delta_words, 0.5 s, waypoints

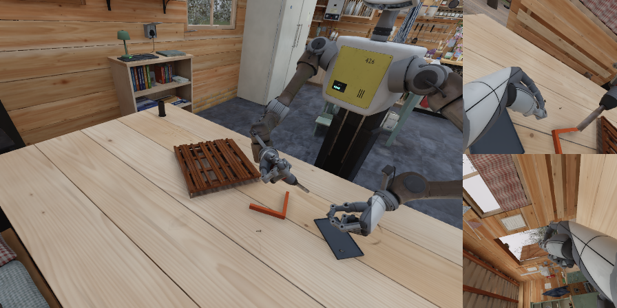R 177 293 419, 44 -71 -55, -46 35 -82, 0, tips 25 83 119, 25 83 98, 6 40 70, -12 35 65. L 335 481 403, -81 47 34, 26 -23 94, 0, tips 19 -45 122, 20 -57 123, 7 -48 68, -11 -46 61. Base. Camera 605, 5 57 82, 100 -9 0

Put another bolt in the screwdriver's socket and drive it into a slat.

R right 2 down 2 tipaway 0 open 1t503513489i499495499m500502497r499503498 L left 2 tipaway 0t500496498i499503498m500500501r500501501 B500499500
